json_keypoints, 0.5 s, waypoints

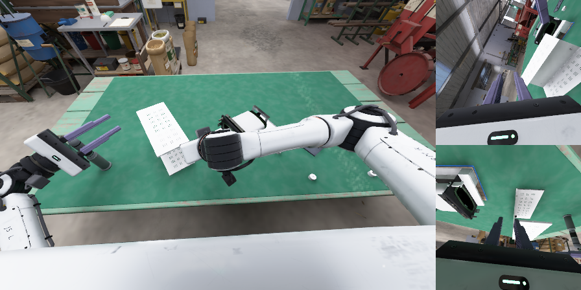R 447 49 191, 63 27 -73, -38 92 1, 32. L 482 315 261, 75 -67 1, -30 -35 -89, 32. Base. Camera 143 -4 592, 58 -3 -81, -5 -100 0
{"right": {"points": [371.3, 16.7, 278.7, 456.9, 24.9, 191.0, 437.0, 73.0, 191.6]}, "left": {"points": [392.1, 394.5, 259.5, 473.9, 305.5, 237.9, 489.3, 323.6, 284.2]}, "base": [0.0, 0.0, 0.000]}

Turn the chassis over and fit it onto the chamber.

{"right": {"points": [363.3, 20.2, 151.4, 450.1, 39.5, 66.7, 424.2, 84.6, 66.4]}, "left": {"points": [392.2, 394.4, 259.4, 474.0, 305.4, 237.8, 489.4, 323.5, 284.1]}}
